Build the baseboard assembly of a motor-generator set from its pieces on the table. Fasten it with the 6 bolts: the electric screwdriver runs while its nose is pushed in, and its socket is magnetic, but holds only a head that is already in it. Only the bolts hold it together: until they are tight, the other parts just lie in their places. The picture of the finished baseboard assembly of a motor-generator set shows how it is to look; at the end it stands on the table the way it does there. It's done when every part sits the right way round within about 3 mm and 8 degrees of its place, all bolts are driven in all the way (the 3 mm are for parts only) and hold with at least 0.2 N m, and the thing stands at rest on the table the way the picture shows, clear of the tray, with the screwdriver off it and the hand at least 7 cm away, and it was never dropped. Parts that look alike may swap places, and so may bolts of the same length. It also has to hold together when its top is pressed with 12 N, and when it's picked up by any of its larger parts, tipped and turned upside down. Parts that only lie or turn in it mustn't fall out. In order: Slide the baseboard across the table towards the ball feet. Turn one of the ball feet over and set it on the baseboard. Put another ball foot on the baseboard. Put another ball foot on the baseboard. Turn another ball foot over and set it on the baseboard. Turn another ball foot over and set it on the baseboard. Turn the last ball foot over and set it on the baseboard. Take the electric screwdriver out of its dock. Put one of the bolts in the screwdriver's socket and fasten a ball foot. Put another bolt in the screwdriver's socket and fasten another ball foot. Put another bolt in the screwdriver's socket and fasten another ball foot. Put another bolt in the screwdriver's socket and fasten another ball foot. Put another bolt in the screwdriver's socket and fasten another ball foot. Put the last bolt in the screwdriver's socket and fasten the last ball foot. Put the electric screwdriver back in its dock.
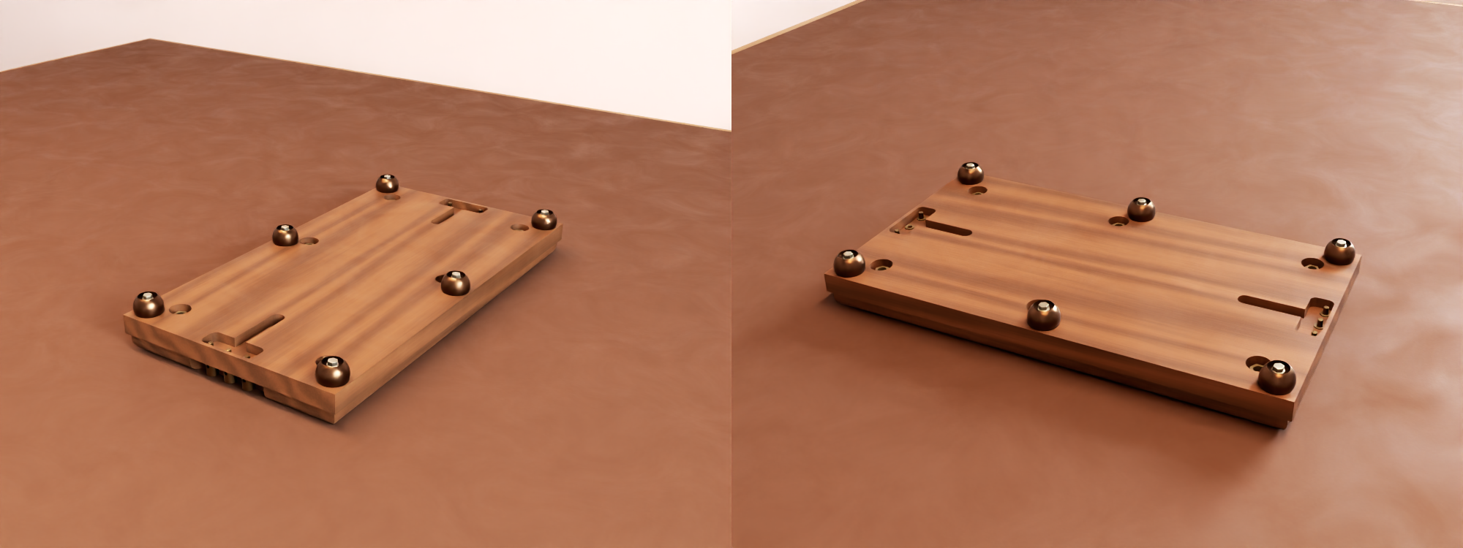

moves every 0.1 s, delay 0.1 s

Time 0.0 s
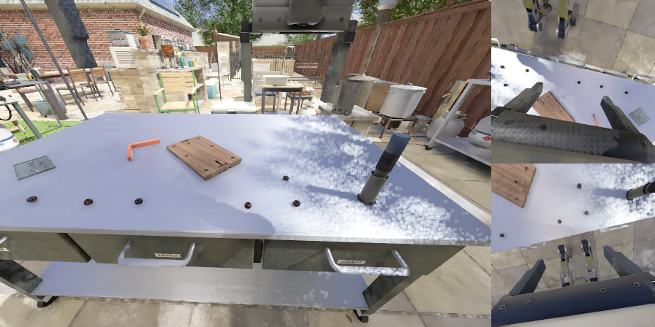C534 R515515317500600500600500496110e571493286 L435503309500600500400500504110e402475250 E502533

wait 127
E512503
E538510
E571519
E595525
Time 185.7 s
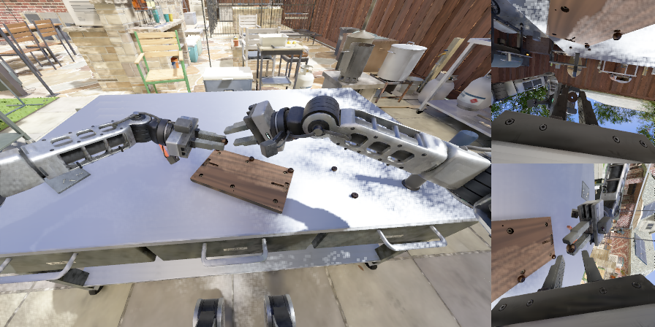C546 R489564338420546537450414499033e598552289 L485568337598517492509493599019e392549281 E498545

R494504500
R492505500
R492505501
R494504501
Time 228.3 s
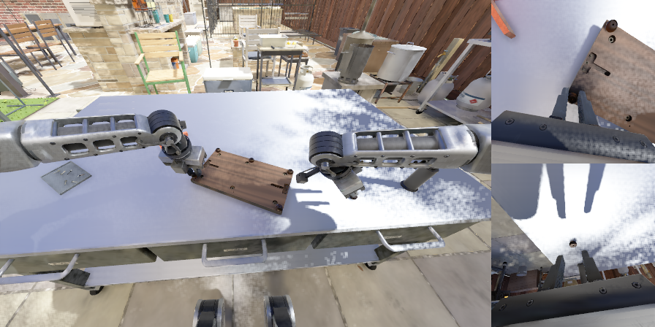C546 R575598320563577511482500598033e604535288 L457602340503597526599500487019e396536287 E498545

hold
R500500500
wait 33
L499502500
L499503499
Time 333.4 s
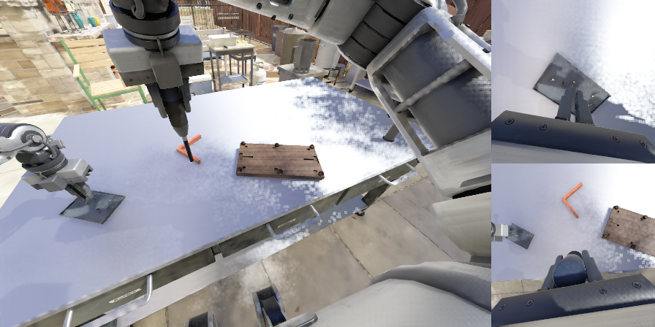C546 R464539325484594530588500548034e542505317 L378607321500600500597500525008e379536250 E482545

L500504500
L499504500
L499504500
L500505500
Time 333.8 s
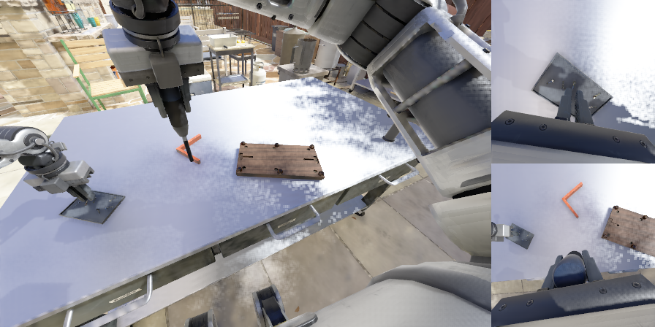C546 R464539325484594530588500548034e542505317 L378609321500600499597500525008e379537251 E482545

L500506500500501500500
L499506500
L499505500
L500505500
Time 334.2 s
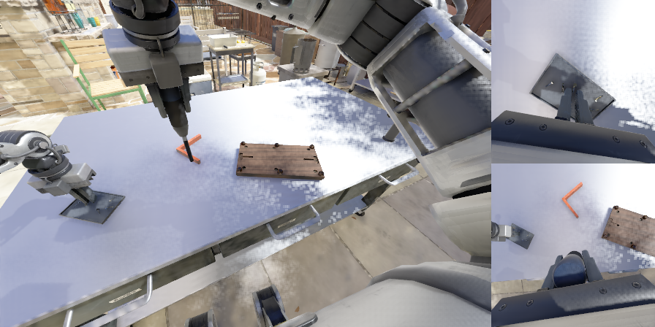C546 R464539325484594530588500548034e542505317 L378611321500600499597500524008e379538251 E482545

L500505500
L500505500
L500505500
L500504500
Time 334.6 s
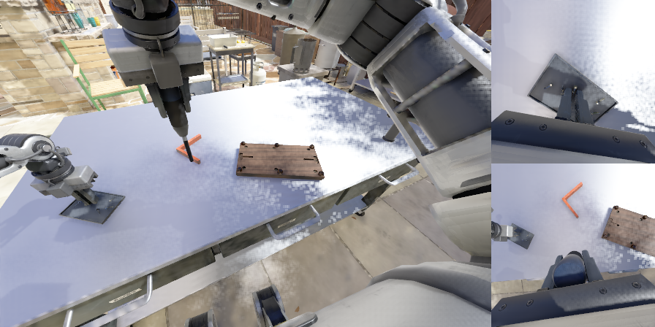C546 R464539325484594530588500548034e542505317 L378614321500600499597500524008e380539251 E482545

L500503500
L500503500
L500500500500500500497
hold
hold
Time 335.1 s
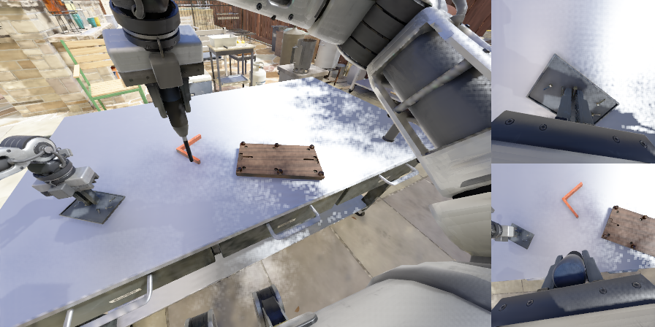C546 R464539325484594530588500548034e542505317 L378614321500600499597500524002e380540252 E482545

L500500500500500500497
hold
hold
L500500500500500500507
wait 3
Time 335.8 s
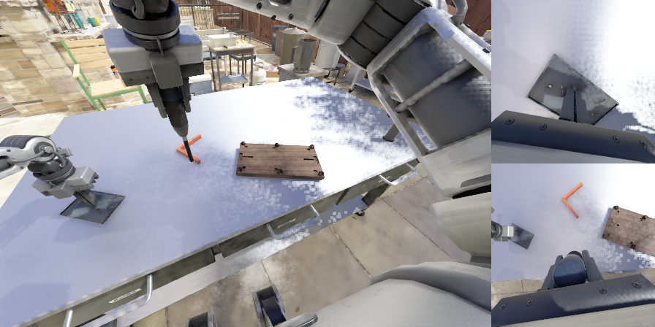C546 R464539325484594530588500548034e542505317 L378614321500600499597500524002e380540252 E482545

hold
hold
hold
hold
hold
hold
hold
L500500500500500500507
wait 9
L500497500
L501492500
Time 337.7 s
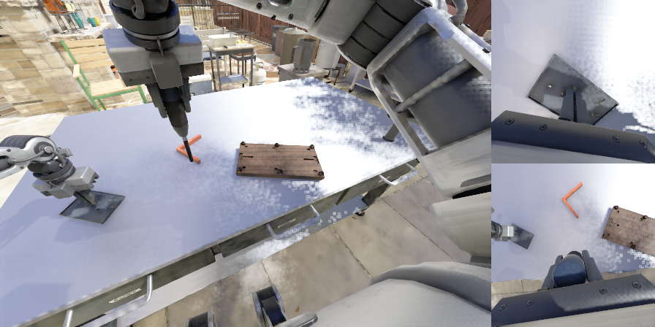C546 R464539325484594530588500548034e542505317 L378614321500600499597500524002e380540252 E482545

L505485500502502498500
L513479500503506494500
L524478501506511489500
L537481503510516484500
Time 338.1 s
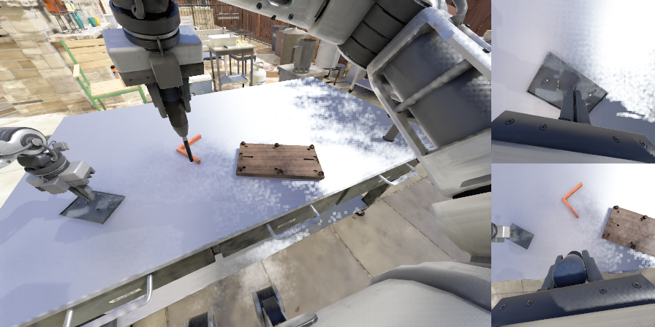C546 R464539325484594530588500548034e542505317 L384606321509599505598490514002e378537248 E482545

L545484503514519482500
L548485504517519482500
L549486504519519483500
L549486503520518485500
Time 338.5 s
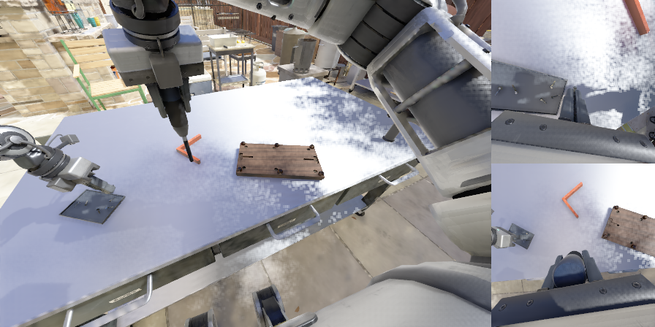C546 R464539325484594529588500548034e542505317 L405599323538590521592466480002e375540240 E482545

L549487503522516485500
L549488503523516485500
L548490502523515486500
L548491500524514486500
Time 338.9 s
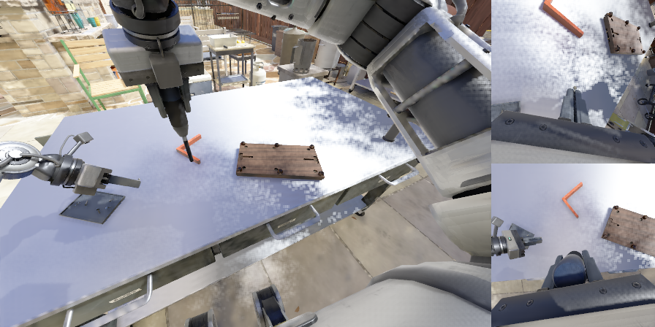C546 R464539325484594529588500548034e542505317 L426594324563569535575460447002e374546235 E482545

L547492500525514486500e504520495
L545493501525513487500
R500502500 L545494501526511488500
R500507500 L545495500527509488500
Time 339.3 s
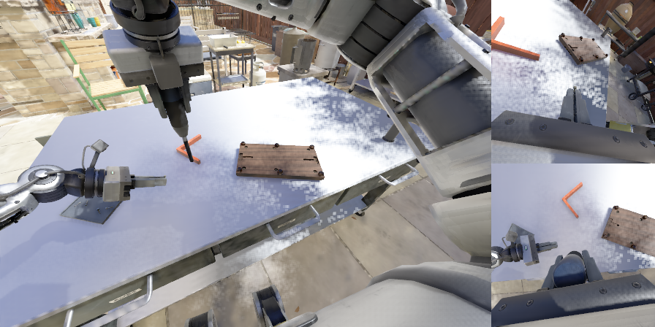C546 R464539325484594530588500548034e542506318 L444591324580543542556470423002e376553234 E482545

R499512500 L542495501527507489500
R499516500 L537495501525504490500
R500516501 L528496500519502492500
R500512502 L518498500513501495500
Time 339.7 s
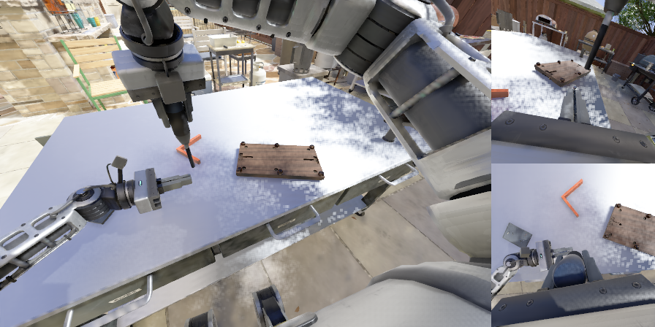C546 R464546326484594530588500548034e543509319 L463589324589510545546496411002e386574233 E482545

R500507501 L510499500507500498500
R500503500
R500500500501500500500
hold
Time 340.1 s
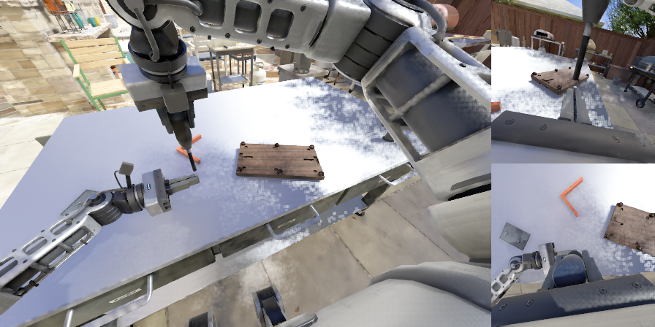C546 R464549326484594530588500548034e543510319 L466588324589506546546500411002e389577233 E482545

hold
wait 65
R500500498
R501502497
R500504497
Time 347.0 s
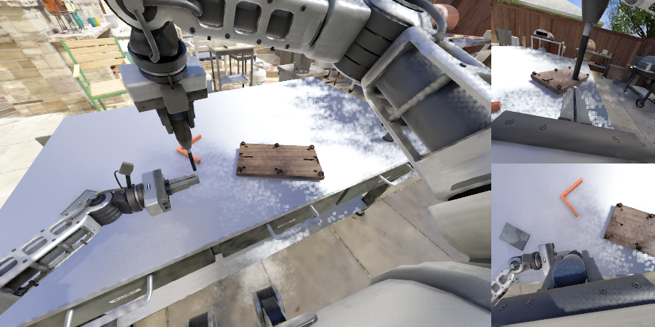C546 R464549326484594530588500548034e543510319 L465588324589506545546500411002e389577233 E482545

R500504498
R500503498 L500499500
R500501499
hold
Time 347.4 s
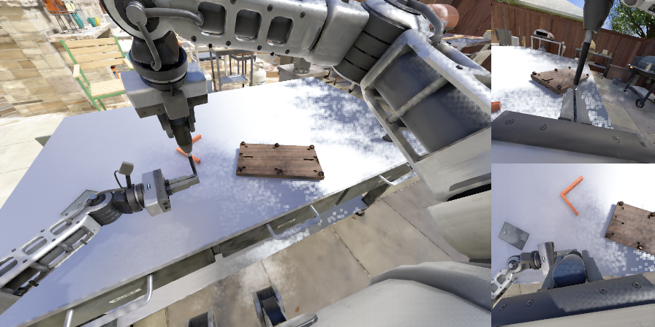C546 R464551325484594530588500548034e543511319 L466588324589506545546500411002e389577233 E482545

hold
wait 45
R500501500
R501503500
R501503500
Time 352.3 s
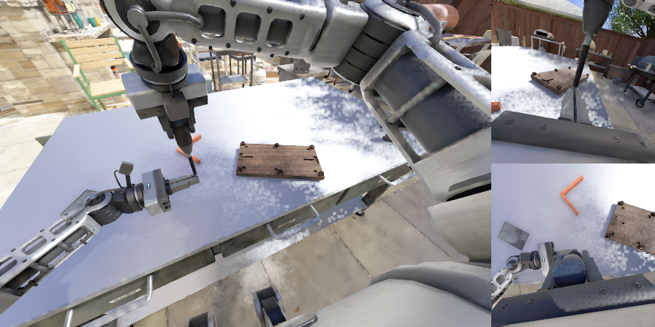C546 R464552325484594530588500548034e543511319 L465588324589506545546500411002e389577233 E482545

R501503500
R501503499
R501504499
R501505499 L501498500
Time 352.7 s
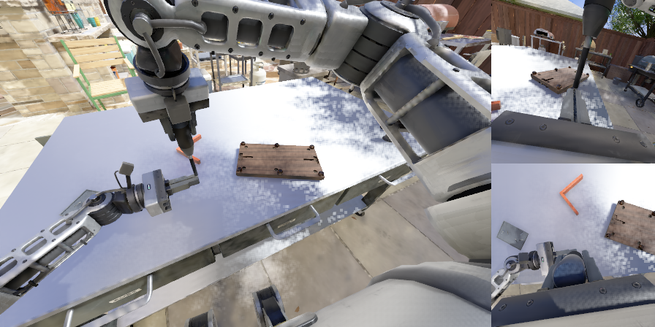C546 R464553325484594531588500548034e544512320 L465589324589507545546500411002e388577233 E482545

R500505500
R500504500
R500504499 L500497500501501499507
hold
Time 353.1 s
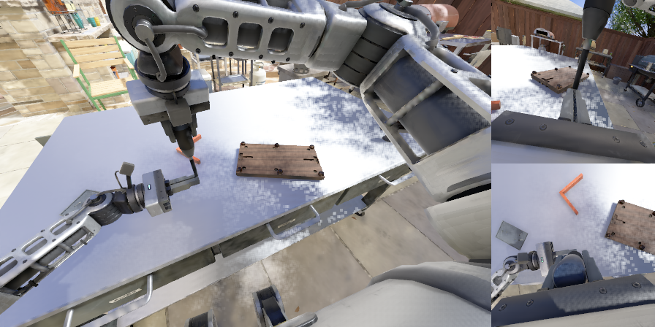C546 R464554325484594531588500548034e544512320 L466589324589507545545500411002e389577233 E482545

R500504499
hold
hold
hold
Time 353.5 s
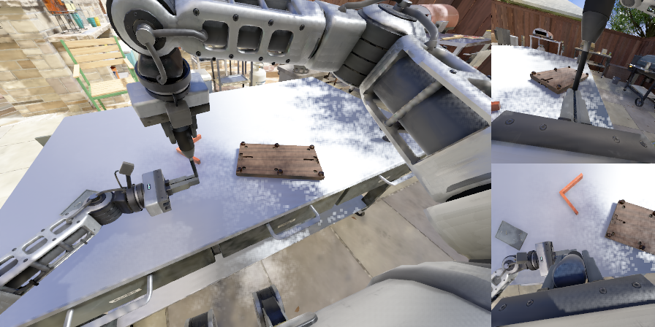C546 R464554324484594531588499548034e544513320 L466589324589507545545500411002e389577233 E482545

hold
hold
hold
hold
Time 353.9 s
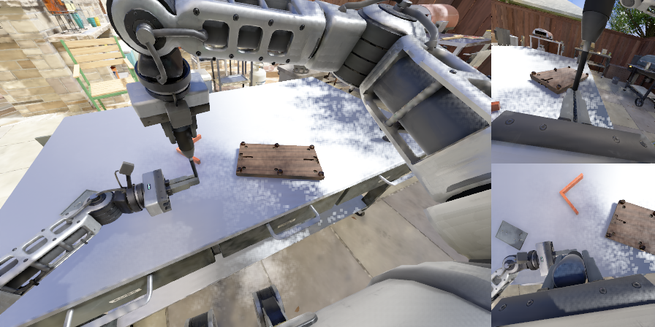C546 R464554324484594531588500548034e544513320 L466589324589506545545501411002e389577233 E482545

hold
R501503500499500500500
hold
hold
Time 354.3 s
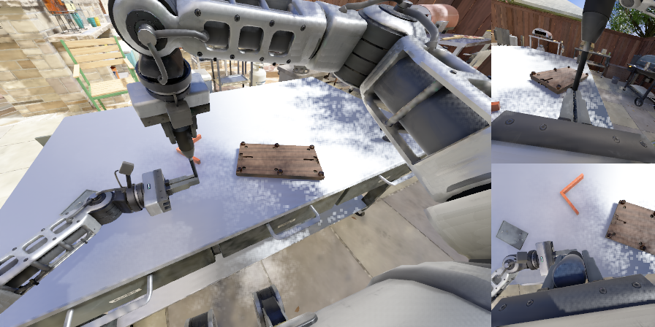C546 R464554324483594531588500548034e544513320 L466589324589507544544500410003e389577233 E482545

hold
hold
R500503500
hold
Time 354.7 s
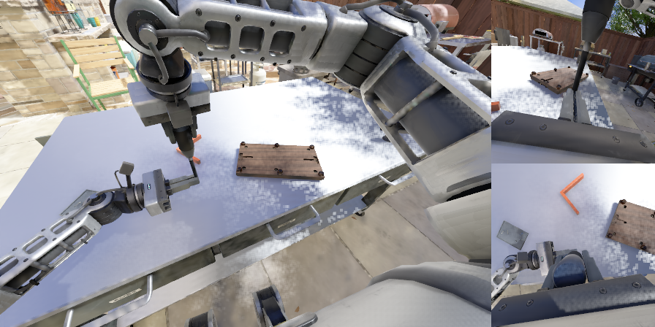C546 R464554325483594530588500548034e544513320 L466589324589506545545500411003e389577233 E482545

hold
R501503499
R502503499
R501503500
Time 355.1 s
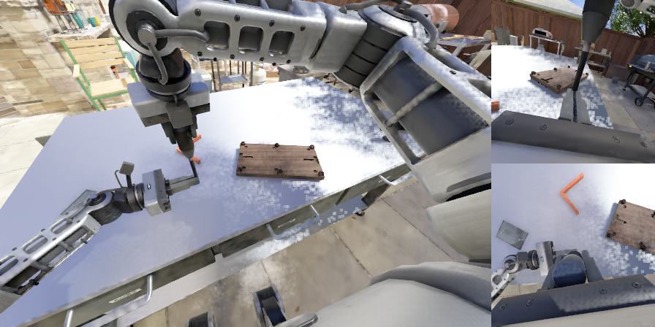C546 R464554324483594531588500548034e544513320 L466589324589507544544501410003e389577233 E482545

R501503501 L500498500500499499500
hold
hold
hold
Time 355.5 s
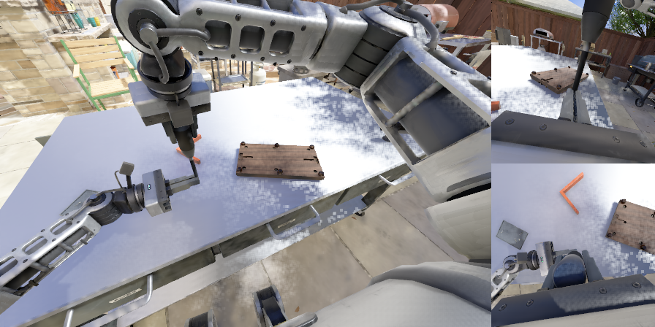C546 R464554325483594530588501548034e544513320 L466589324589507545545500411002e389577233 E482545

hold
hold
hold
hold
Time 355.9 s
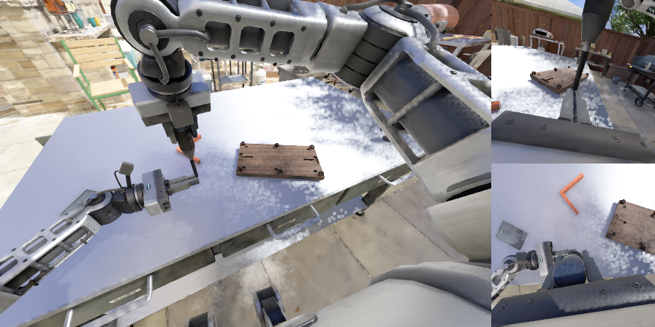C546 R464554325483594530588500548034e544513320 L466589324589507545545500411003e389577233 E482545

hold
hold
hold
hold
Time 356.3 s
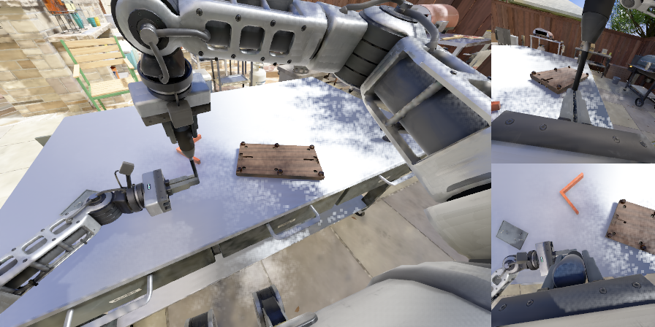C546 R464554325483594530588500548034e544513320 L465589324589506545545500411003e388577233 E482545

hold
hold
hold
hold
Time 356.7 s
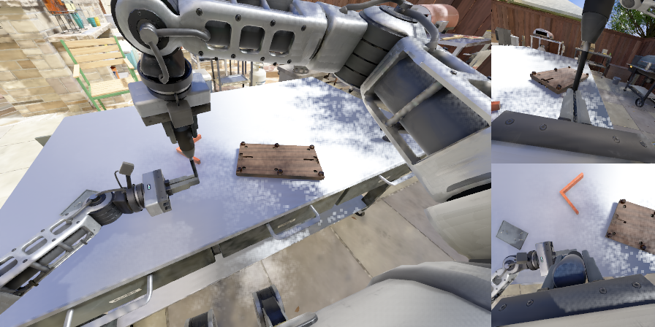C546 R464554325483594530588500548034e544513320 L466589324589507545545500411002e388577233 E482545

hold
hold
hold
hold
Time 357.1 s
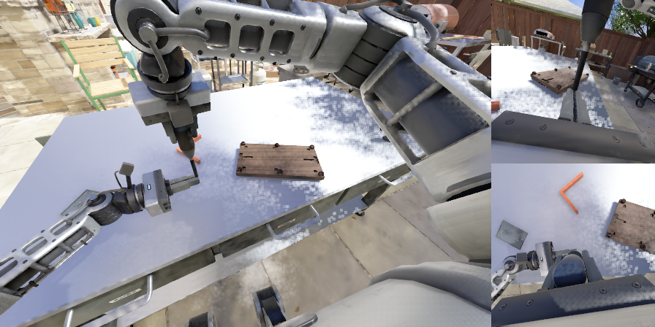C546 R464554325483594530588500548034e544513320 L466589324589506545545500411003e389577233 E482545

hold
hold
hold
hold
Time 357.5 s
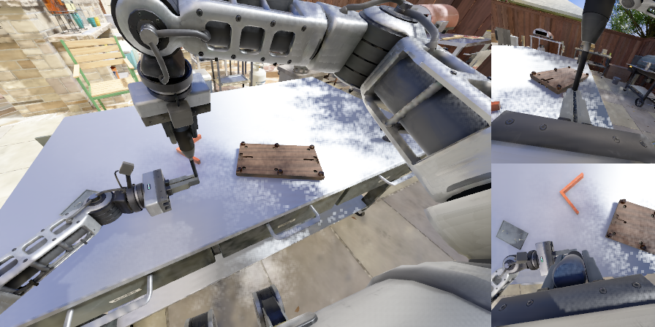C546 R464554325483594530588501548034e544513320 L466589324589506545545500411003e389577233 E482545

hold
hold
hold
hold
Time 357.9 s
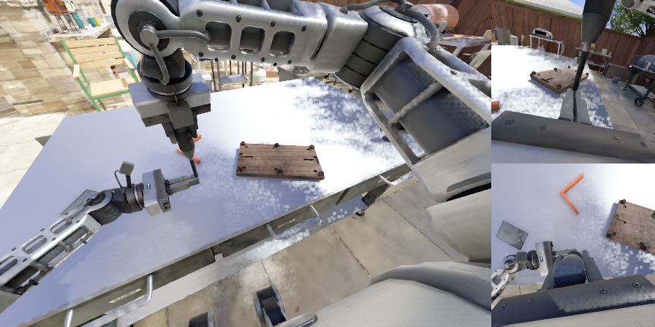C546 R465554325483594530588500548034e544513320 L466589324589507545545500411002e388577233 E482545

hold
R501500500
R501496500 L500498500500500499514
R501496499 L500499500500500500511
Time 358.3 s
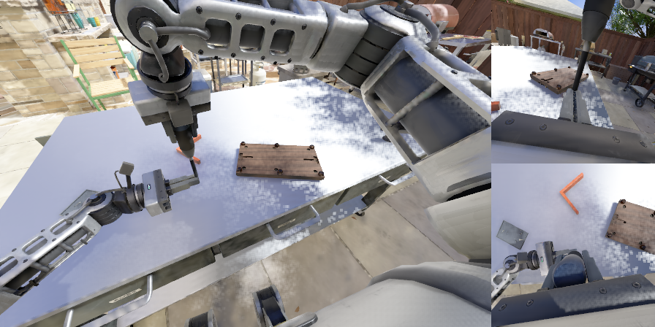C546 R465553325483594530588500548034e544512320 L466588324589506545545500411004e389577233 E482545

hold
R500498500
hold
R500495500
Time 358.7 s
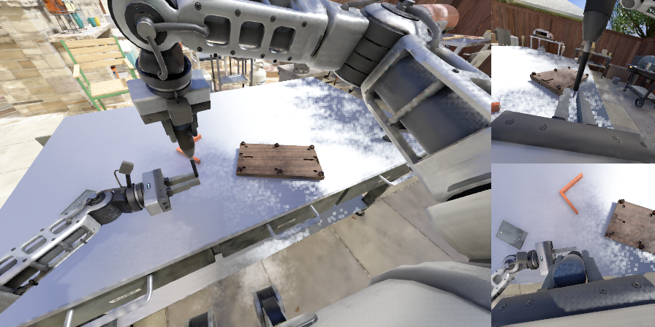C546 R465553324484594530588500548034e544512320 L466588324589506545545500411014e389577233 E482545

R500491501
R500483501
R501474502
R506475512500502500500 L502500502
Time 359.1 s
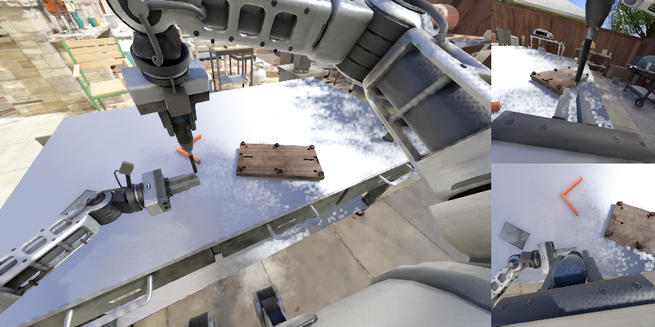C546 R465546325484594530588500548034e544509319 L466588324589506545545500411014e389577233 E482545

R512484525500505500500 L505501506500500502500
R517495535500506500500 L512502513498501504500
R519502538500507500500 L519502520497502506500
R520506540500507500500 L524503527496503509500
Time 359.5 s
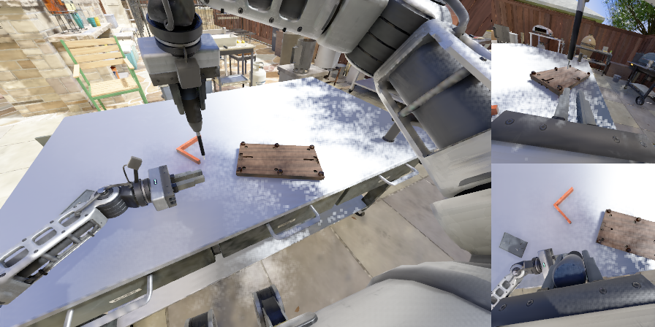C546 R472543339486594531592500540034e549509319 L471589329589512543544500410014e390575241 E482545

R520507540500507500500 L527505532496503510500
R519508540500507500500 L527507533496502510500
R518509540500507500500 L527511532495502511500
R518511539500507500500 L527514532495503511500
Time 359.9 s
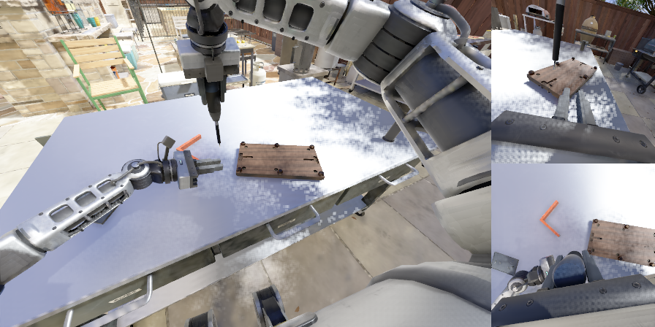C546 R479546354489594531595500531034e553512320 L481592342588526539540501408014e396571255 E482545

R519513540500507500500 L528515534495503511500
R519515539501506500500 L527516533496502510500
R518517538501506500500 L525517531496502510500
R516518536500506500500 L519519524497502508500
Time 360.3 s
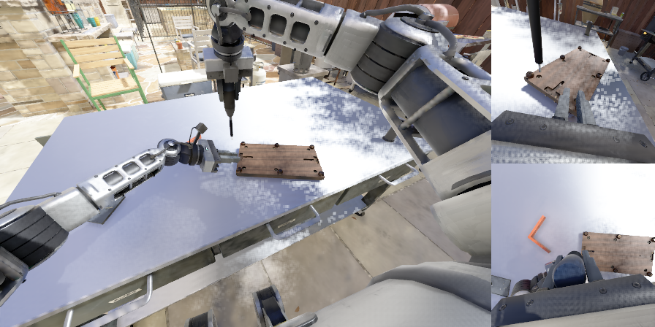C546 R488553372493594532598500522034e554516321 L493599356585542532536500407014e412564273 E482545

R516518535500506500500 L513519516498501505500
R515518531501506500500 L506517508499500503500
R513519525501505500500 L503512503
R508517516 L501508500
